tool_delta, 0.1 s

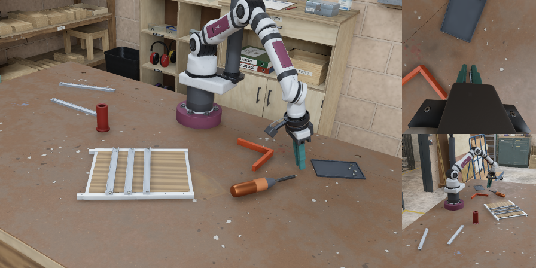R 329 630 1070, 25 96 13, 27 6 -96, 11. Camera 690, 3 46 89, 100 -6 0

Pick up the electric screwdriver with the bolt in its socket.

R489494483505506530539
